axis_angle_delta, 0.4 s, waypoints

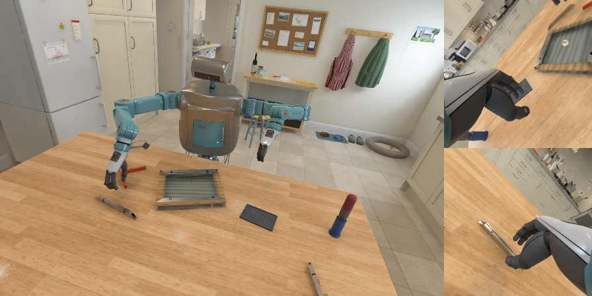R 704 -345 870, -5 -1 -100, 94 -32 -5, 38, tips 15 21 125, 23 74 125, 6 74 125. L 528 270 953, 1 0 -100, -91 42 0, 30, tips 15 -25 124, 24 -69 126, 6 -69 125. Base. Camera 1465 23 1501, -87 5 -48, 0 99 10

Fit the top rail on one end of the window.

right position: 1.8 -4.9 -2.8; rotation: 0.00 -0.43 -0.90 7.3; gripper: 1.0; thumb: 0.1 1.9 -0.4; index: -0.1 -1.1 -0.1; middle: 0.0 -1.1 -0.2
left position: 0.0 0.0 0.0; gripper: 3.0; thumb: 0.0 0.1 0.0; index: 0.0 0.0 0.0; middle: 0.0 0.0 0.0
base: 0.0 0.0 0.0
